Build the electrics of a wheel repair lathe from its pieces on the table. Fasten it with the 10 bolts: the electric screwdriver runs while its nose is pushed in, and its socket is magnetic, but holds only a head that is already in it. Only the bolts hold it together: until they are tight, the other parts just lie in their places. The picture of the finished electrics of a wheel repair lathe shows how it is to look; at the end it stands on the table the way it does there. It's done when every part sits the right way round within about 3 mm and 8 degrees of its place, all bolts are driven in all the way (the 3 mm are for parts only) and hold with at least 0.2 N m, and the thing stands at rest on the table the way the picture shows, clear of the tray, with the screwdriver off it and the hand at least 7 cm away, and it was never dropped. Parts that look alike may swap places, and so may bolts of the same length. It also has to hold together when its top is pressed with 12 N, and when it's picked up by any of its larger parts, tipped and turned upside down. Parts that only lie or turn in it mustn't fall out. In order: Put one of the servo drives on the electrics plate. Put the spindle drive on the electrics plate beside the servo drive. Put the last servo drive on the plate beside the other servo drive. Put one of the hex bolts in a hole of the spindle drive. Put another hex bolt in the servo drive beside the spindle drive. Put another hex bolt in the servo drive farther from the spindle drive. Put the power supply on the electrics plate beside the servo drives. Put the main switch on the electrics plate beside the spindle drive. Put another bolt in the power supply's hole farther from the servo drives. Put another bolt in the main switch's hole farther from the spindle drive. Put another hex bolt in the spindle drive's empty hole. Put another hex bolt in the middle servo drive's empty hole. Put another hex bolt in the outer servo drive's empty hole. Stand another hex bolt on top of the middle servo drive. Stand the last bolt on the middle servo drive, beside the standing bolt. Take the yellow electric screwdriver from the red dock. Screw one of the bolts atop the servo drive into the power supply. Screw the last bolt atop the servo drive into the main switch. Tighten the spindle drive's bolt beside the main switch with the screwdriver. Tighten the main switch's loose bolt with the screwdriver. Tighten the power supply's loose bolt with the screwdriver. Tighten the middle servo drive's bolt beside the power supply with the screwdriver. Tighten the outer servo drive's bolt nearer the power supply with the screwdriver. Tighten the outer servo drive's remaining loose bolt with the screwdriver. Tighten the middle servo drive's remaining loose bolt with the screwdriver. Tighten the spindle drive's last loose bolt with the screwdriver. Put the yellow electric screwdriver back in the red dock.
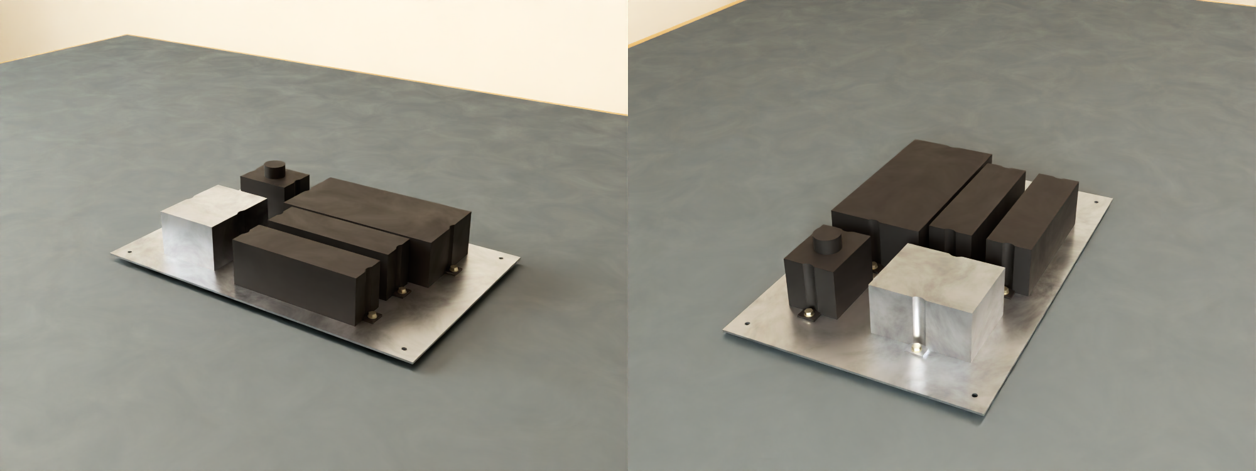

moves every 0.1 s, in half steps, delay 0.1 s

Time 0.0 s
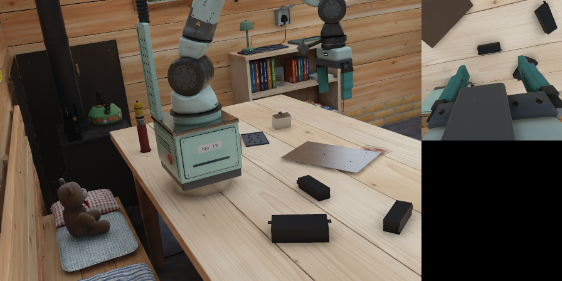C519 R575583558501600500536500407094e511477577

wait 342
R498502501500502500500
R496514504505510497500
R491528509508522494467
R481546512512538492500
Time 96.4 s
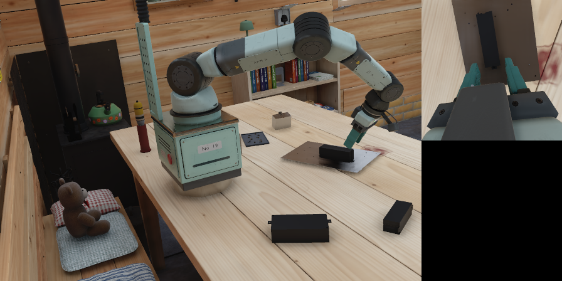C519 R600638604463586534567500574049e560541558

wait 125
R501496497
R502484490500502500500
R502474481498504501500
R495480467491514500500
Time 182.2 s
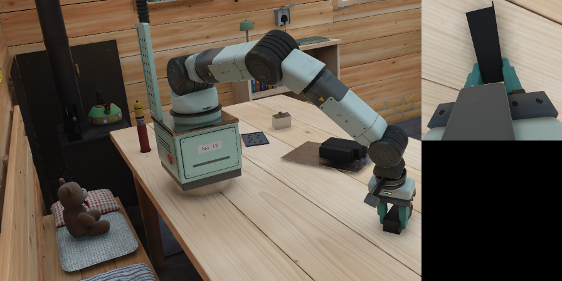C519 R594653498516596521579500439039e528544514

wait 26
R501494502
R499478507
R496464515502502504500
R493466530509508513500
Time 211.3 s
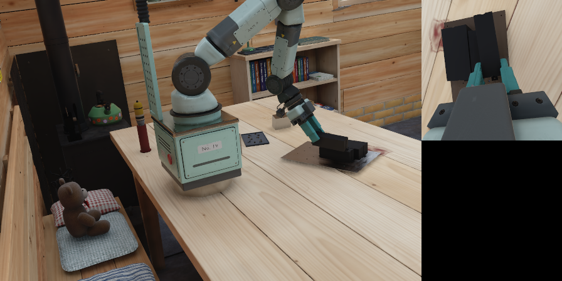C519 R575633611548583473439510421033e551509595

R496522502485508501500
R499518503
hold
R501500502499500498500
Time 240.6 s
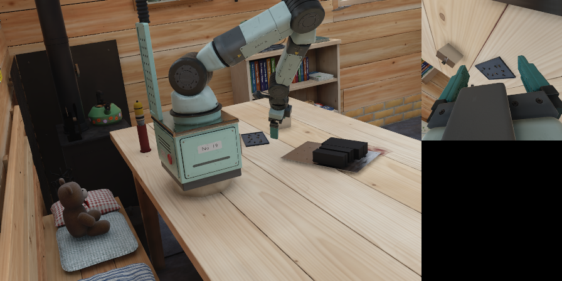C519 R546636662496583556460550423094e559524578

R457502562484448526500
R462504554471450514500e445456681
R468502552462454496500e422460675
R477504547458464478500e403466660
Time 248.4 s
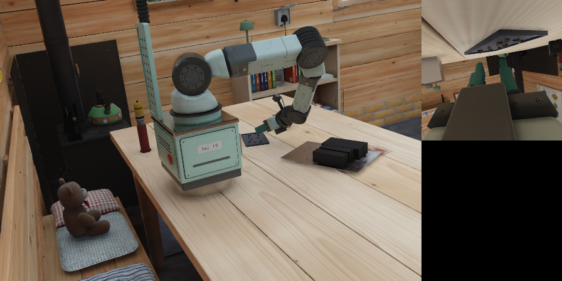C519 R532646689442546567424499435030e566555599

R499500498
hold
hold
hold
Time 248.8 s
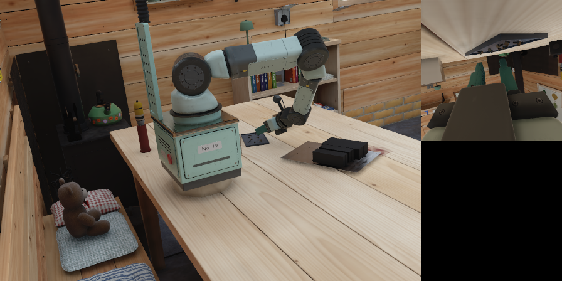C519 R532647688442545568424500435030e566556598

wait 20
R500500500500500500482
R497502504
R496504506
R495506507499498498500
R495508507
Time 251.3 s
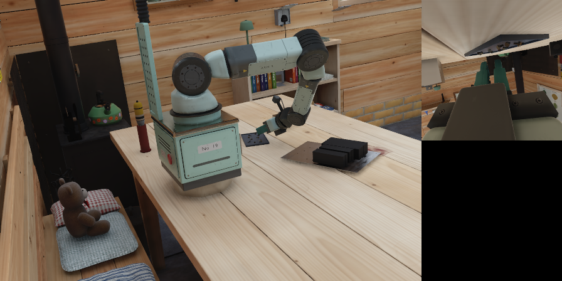C519 R531647689442545568424500435012e566556599

R496510506
R496510504
R496508504
R496508506
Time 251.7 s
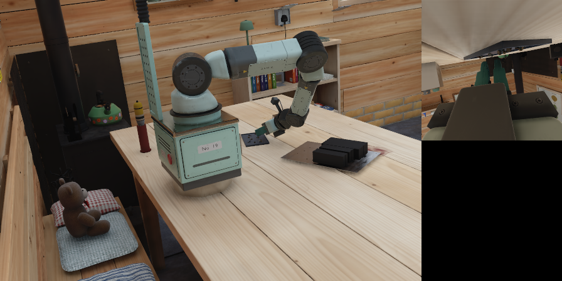C519 R530649691442546567424500435012e566558601

R496508506
R494508505500498500500
R494508505
R496506504
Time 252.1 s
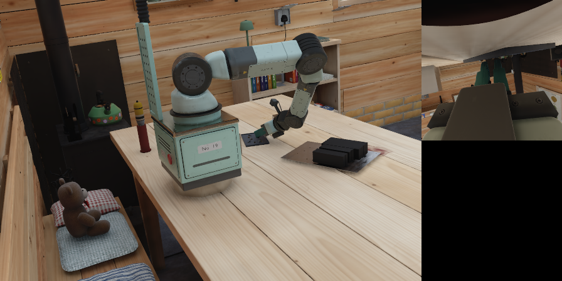C519 R529651692441546567425500434012e566560602

R497506504
R499506503
R500506500
R502506499
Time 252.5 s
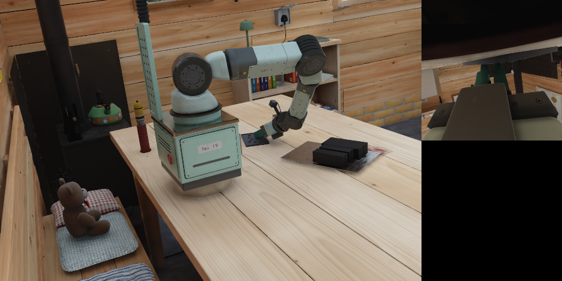C519 R529652693441546567425500434012e566561603

R500506500
R500500500
hold
hold
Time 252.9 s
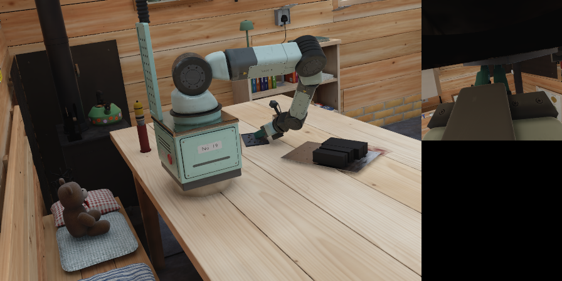C519 R529653693441546567425500434012e566561603

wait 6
R500500500500500500488
hold
hold
hold
hold
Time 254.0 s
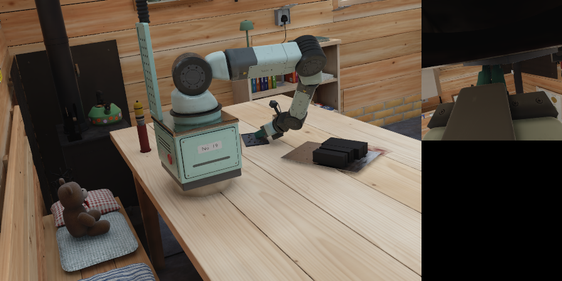C519 R529653693441546567425500434006e566561603

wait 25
R503492496500498500500
R508480489498496501500
R517478476493486499500
R530482461483472497500
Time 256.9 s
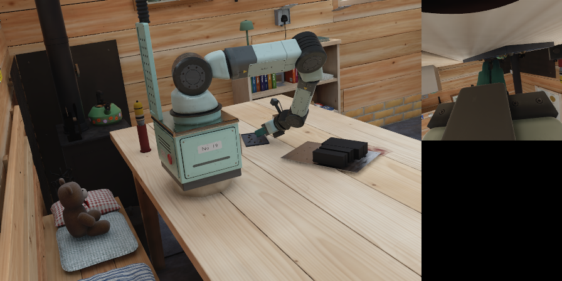C519 R530650691440547565427499432006e566559603

R545486442471466492500
R559490426460462482500
R569492419454466471500
R574494419452474461500
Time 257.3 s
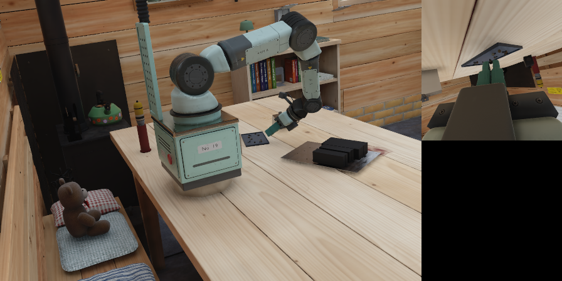C519 R541647677432565535445487417006e561543615

R577496422455486453500
R580494422458492447500
R585494424463498443500
R585498429470504439500
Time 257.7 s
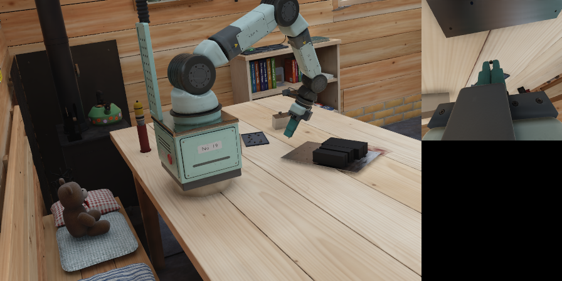C519 R558646660459591504447479418006e550526627

R584500431479508439500
R582500435484510441500
R569500446489508452500
R551504459494506465500
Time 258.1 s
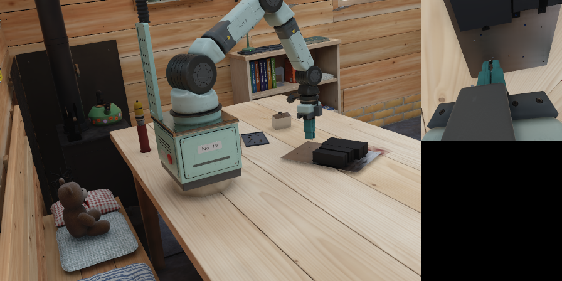C519 R576646645501600490435493424006e539516636

R536514469498504479500
R523524479
R515522486
hold
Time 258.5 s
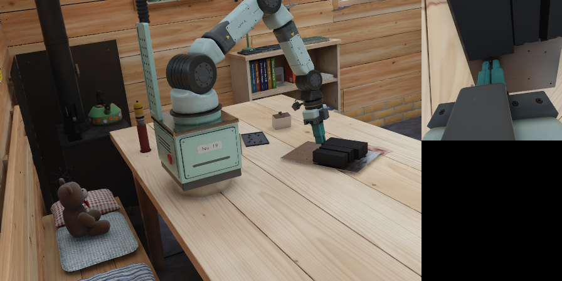C519 R583649639513598488433500426006e538518639

hold
R500500500
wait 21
R501504497
R500508496
R501508493
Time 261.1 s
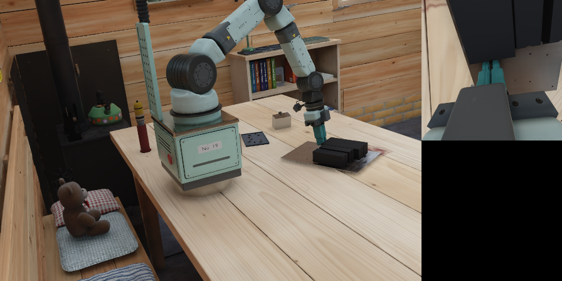C519 R584650639513598489433501426006e539520639

R501508493
R500508496
R500506500
R500506500
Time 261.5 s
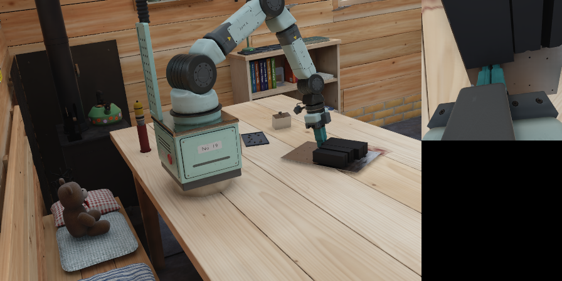C519 R584652637513598489433500426006e540521638

R500508500
R500508500
R500506500
R500504500
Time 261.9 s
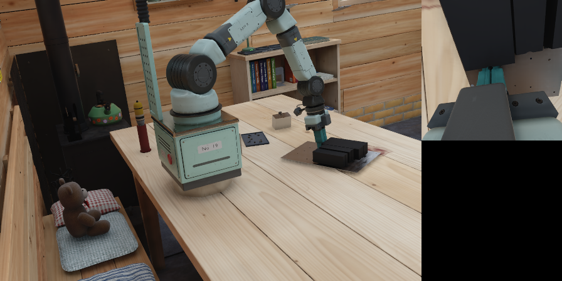C519 R584653637513598489433501426006e541522638

hold
R500500500
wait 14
R500500500500500500514
R500500500500500500505
hold
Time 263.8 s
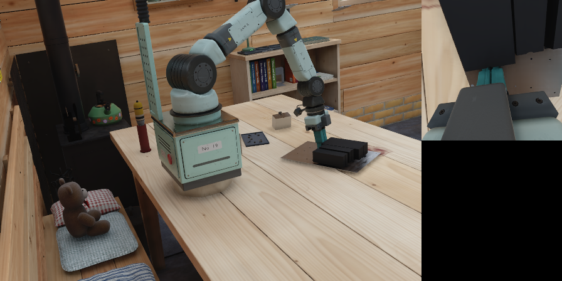C519 R584654637513598489433501426006e541522638

hold
R500496500
R499490503
R497482504500500500511
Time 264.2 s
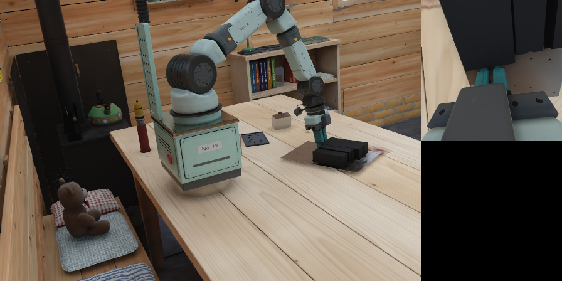C519 R584653637513598489433501426011e541522638

R494472505
R492462506
R494460505
R493468504
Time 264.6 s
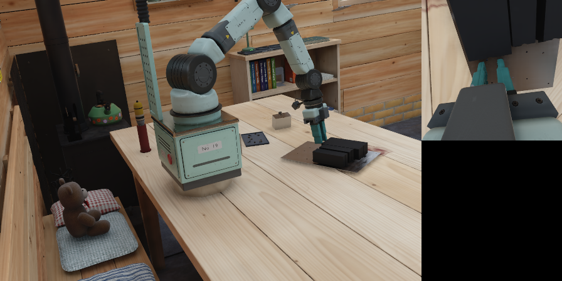C519 R583647639514598489433501426022e538517638

hold
hold
hold
R500500500
hold
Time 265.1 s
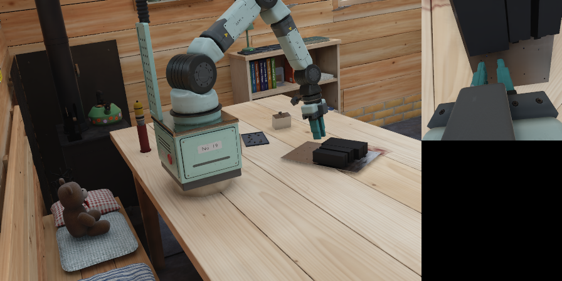C519 R582643639513598489433501426022e536514638

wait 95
R497492504
R493480508500498500500
R486478512496490502500
R478488515491478504508
R471498523487464509500
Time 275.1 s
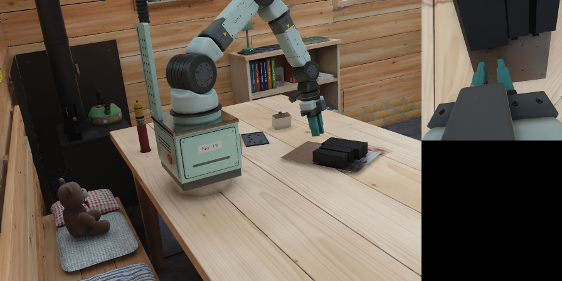C519 R580640641513598488435499424022e533511638

R462498532481452512500
R458498537478446513500
R456500537476442514500
R455500536477440516500
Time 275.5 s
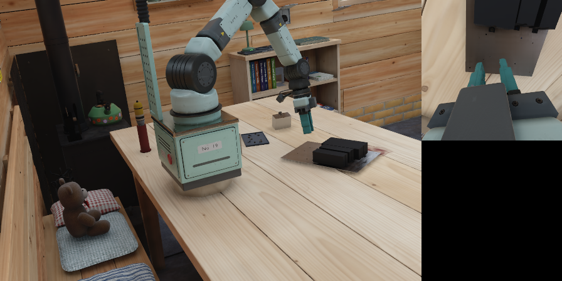C519 R572639647511597479465484408030e527512645

R453500537477442516500
R456500537476442514500
R455502540474442515500
R456504537475444517500
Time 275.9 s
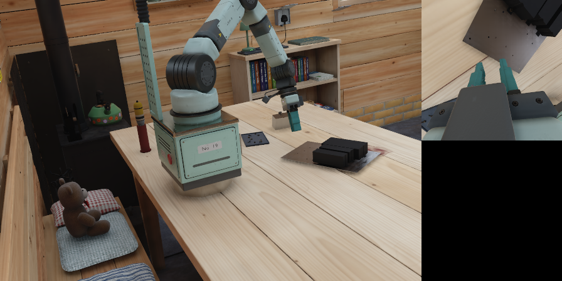C519 R563639654511594468505468406030e519515653

R453502537475444517500
R455502536474444515500
R458504537472444516500
R458504537470444517500
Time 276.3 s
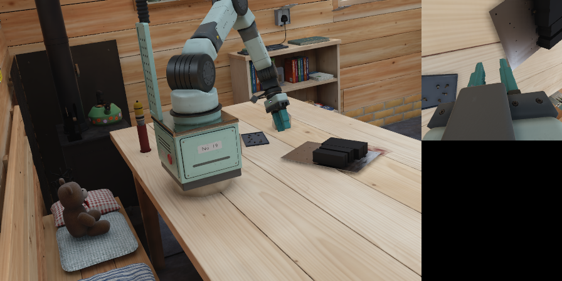C519 R552640664518588455553453429030e512519660

R456504537470444517500
R456504537470446517500
R461502537470448515500
R461502539467446514500
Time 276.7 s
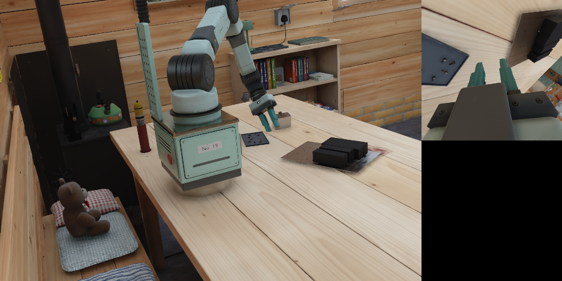C519 R542641672528579446581450470030e504525666

R461502539467448514500
R457502539465448515500
R457502539464450513500
R457504539464450513500
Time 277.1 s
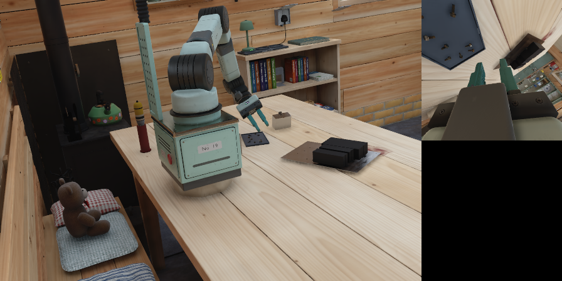C519 R535641679541570442590457512030e496533672

R455506540462450512500
R458506541461452511500
R456508542458452510500
R462506537463458507500
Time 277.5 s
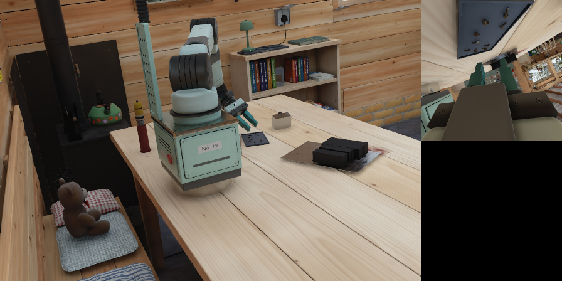C519 R524642689559557443578479559030e486542676

R472506529470466506500
R484512521479478504500
R488522512489490501500
R492518506
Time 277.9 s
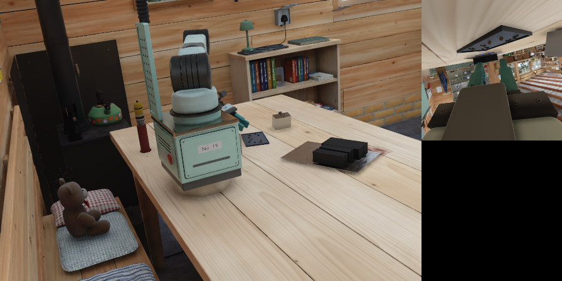C519 R517644696571547447560499580030e478551679

R496508502
hold
hold
hold
